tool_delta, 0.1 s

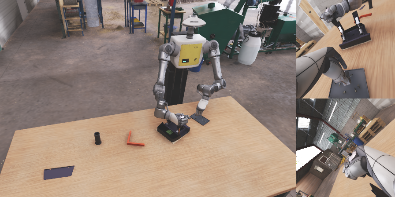R 340 924 1059, 99 -1 16, 16 -2 -99, 0, tips 22 61 116, 21 38 77, 6 37 76, -10 33 70. L 464 1079 1285, -8 100 4, 45 0 89, 1, tips 18 -38 122, 19 -63 124, 7 -47 80, -11 -44 71. Base. Camera 1892, 2 58 81, 100 -4 0

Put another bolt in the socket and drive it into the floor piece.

R503499500500500500500t501508496i501509485m500510487r499511488 L500501500500500500499t500500500i500500500m500501500r500500500 B500500500
